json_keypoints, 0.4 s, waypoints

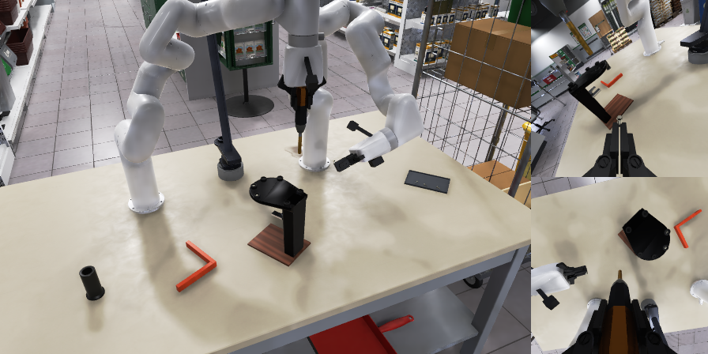R 353 124 422, 1 0 -100, -19 -98 0, 30. L 359 271 183, -1 -95 -33, -86 17 -48, 2. Camera 1282 -328 856, -78 29 -55, 36 93 -3
{"right": {"points": [352.8, 124.4, 542.2, 358.3, 148.4, 422.1, 348.6, 99.2, 422.3]}, "left": {"points": [359.6, 384.5, 221.9, 349.4, 272.9, 177.4, 368.2, 269.2, 187.9]}}

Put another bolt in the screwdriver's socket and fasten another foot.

{"right": {"points": [352.7, 124.1, 543.3, 357.3, 143.4, 423.2, 349.4, 103.8, 423.4]}, "left": {"points": [356.5, 303.9, 219.5, 345.8, 184.6, 207.8, 365.8, 184.3, 209.5]}}
